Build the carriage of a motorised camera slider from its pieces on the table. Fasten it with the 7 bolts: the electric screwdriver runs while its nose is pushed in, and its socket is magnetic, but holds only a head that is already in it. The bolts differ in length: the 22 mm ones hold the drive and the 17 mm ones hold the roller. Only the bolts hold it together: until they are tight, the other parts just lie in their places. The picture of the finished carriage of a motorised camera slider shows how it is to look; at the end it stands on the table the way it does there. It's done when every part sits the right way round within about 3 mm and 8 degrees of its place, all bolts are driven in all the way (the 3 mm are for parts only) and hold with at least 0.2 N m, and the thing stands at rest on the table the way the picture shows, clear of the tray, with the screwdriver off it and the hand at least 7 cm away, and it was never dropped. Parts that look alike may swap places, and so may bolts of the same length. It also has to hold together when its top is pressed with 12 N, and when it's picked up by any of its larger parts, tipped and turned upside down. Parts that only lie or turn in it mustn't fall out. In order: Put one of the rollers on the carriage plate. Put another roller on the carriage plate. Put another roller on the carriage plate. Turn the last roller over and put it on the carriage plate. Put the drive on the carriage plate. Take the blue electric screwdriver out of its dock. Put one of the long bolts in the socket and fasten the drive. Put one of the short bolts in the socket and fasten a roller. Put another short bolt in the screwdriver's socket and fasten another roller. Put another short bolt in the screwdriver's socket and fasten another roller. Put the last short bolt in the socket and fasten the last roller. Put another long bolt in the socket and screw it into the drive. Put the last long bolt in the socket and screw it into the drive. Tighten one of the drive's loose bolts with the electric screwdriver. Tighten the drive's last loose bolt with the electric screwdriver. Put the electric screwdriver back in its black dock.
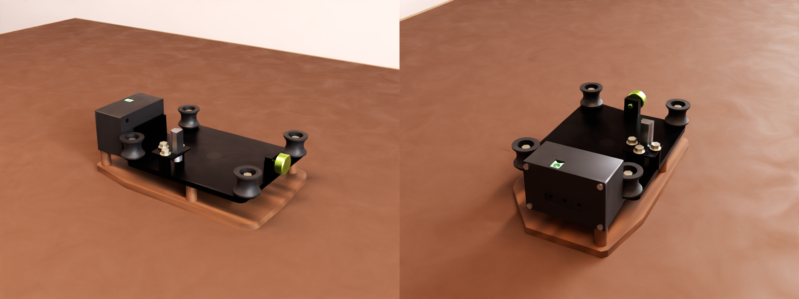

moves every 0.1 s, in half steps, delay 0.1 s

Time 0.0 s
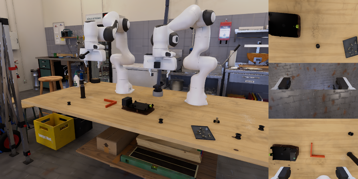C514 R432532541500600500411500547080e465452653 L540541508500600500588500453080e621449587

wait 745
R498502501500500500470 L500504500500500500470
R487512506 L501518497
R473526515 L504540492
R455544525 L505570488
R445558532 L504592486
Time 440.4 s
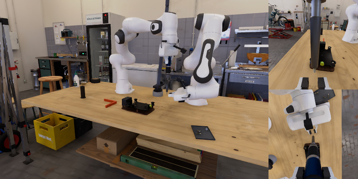C514 R555522520501600499440500420030e487474619 L560573517410521537538499592016e630458553

R423534528500508500500 L555530436503492449500
R419538530500508500500 L550542432504488438503
R415540531503508501500 L546546427500484433500
R415538531503508501500 L547544424497482432500
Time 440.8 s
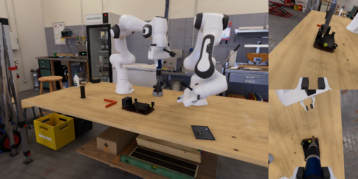C514 R539529526501600498436499423030e479464628 L572580504421552533529483594018e630457556

R421542529 L549542424495478430495
R433544527500506500500 L549544424493476431500
R457550518 L547544422490474434500
R482550508 L545546423486472435500
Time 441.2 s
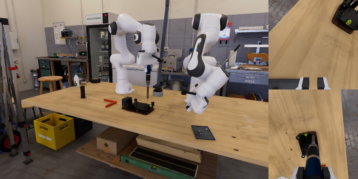C514 R524538532501600499432500426030e474458637 L583588489450584522503476597014e627458555

R497544503e489508485 L544544421482470436500
R499530503 L542544426481470441500
R498514501 L535546439482474451500
L526550456484482463500e433536475
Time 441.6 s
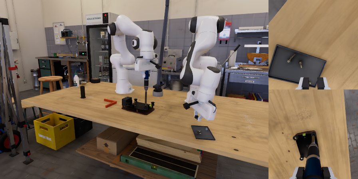C514 R523547532501600499432500426030e472459636 L592597473487599506475491596014e620462548

L514546477489490478500e438532482
L502536493
L500522500e479514492
hold
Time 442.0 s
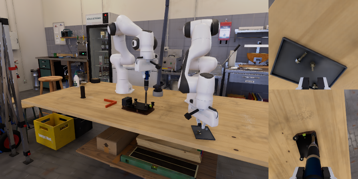C514 R523547532501600499432500426030e472459636 L595606469500600501467499595014e610469544

hold
L500500500
hold
hold
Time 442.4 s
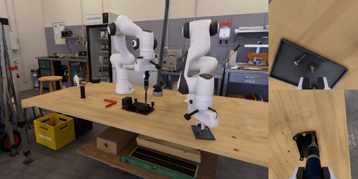C514 R523547532501600499432500426030e472459636 L595606469500600500468500595014e608469543

hold
hold
hold
hold
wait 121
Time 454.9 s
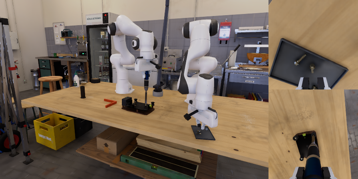C514 R523547532501600499432500426030e472459636 L595606469500600500468500595014e608469543

hold
hold
hold
hold
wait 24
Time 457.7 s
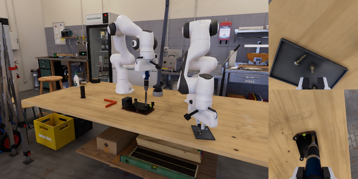C514 R523547532501600499432500426030e472459636 L595606469500600500468500595014e608469543

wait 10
R500502500 L500504500
R499506498 L502512499
R499512498 L501520497e487514492
R499512498 L501522497
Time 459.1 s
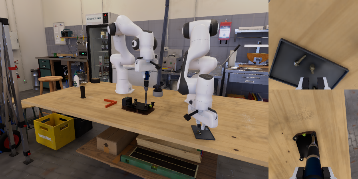C514 R523547532501600499432500426030e472459635 L595607469500600500468500595014e608470543

R499508498 L497518499e483514493
R499504498 L502512499
R499502498 L498506501e487506500
R502504499 L502504499
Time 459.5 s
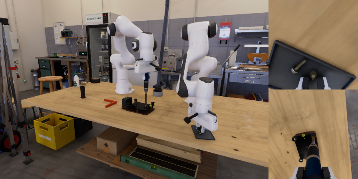C514 R522550532501600499432500426030e472460634 L595611469500600500468500595014e605473541

Le486504502
R501502502 L502502499
hold
R500500500
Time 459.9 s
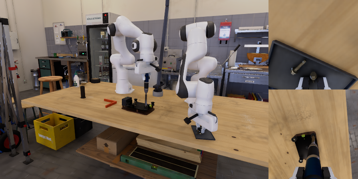C514 R523551532501600499432500426030e472460634 L595611469500600500468500595014e603474542

hold
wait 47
R500500500
R500504500
R500506500
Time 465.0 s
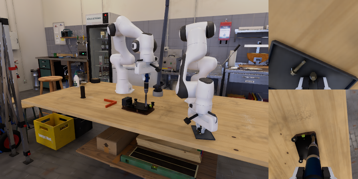C514 R523551532501600499432500426030e472460634 L595612469500600500468500595014e603474542

R500504500
R500502500
R500502500
R500502500
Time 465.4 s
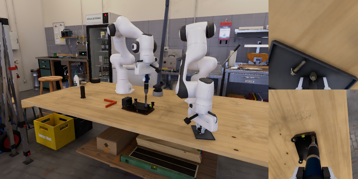C514 R523552532501600499432500426030e472461633 L595612469500600500468500595014e603474542

hold
R500500500
hold
R500500500
R500500500
hold
R500500500
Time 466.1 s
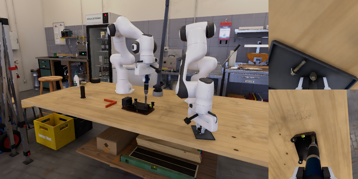C514 R523553532501600499432500426030e472461633 L595612469500600500468500595014e603474542

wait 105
L500500500500500500486
hold
hold
hold
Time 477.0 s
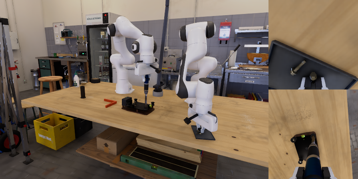C514 R523553532501600499432500426030e472461633 L595612469500600500468500595004e603474542

R500502500 L500494500e492498507
R498504501 L500478500
R498506501 L497458503501502502500e497476530
R500510500 L495438510504506507500
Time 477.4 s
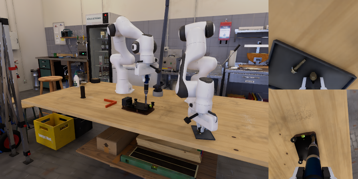C514 R523553532501600499432500426030e472461633 L595610469500600500468500595004e602473543

R500510500 L483432526509512520500
L471438549514520538500
L458452568518526551500
R500508500 L452456574518528557500
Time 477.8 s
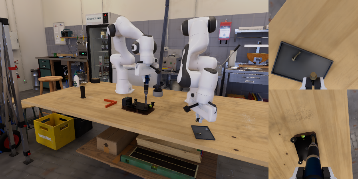C514 R523554532501600499432500426030e472461633 L592597474486599505477491597004e610464551

L449456573515528560500
L451454570511528562500
R498508501 L453456569509526562500
R498508501 L453454569508524565500
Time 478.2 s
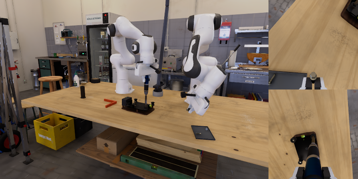C514 R523554532500600499432500426030e472461632 L583589487454587519500479598004e619458557

L455454569506522565500
L457454570502518566500
L459456570502516566500
R500508500 L457456570500514567500
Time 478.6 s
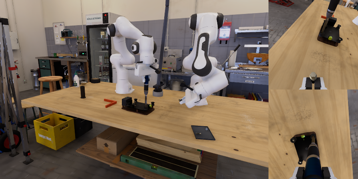C514 R523554532501600499432500426030e472461633 L572579503423555532528485595004e623456559

L454462567500510559500
R501508502 L448480554502504539500
L447496540502502520500
R498508501 L456504526
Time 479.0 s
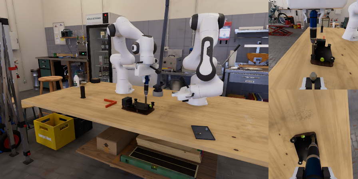C514 R523554532501600499432500426030e472461632 L562572516410522537538499593004e623457557

L471506515
R500508500 L485504507
R500508500 L496502501
hold
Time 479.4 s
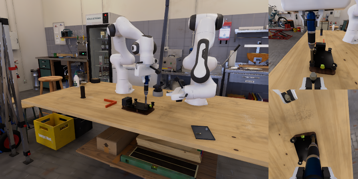C514 R523555532501600499432500426030e472461632 L555573520409519538538500592004e621458556

hold
hold
hold
hold
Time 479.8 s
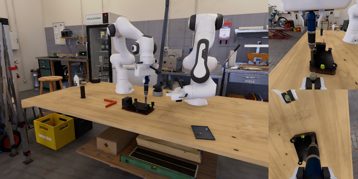C514 R523555532501600499432500426030e472461632 L555573520409519538538500592004e621458556

R500508500
hold
hold
hold
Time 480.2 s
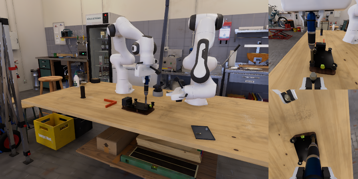C514 R523555532501600499432500426030e472462632 L555573520409519538538500592004e621458556

R498508501
hold
hold
hold
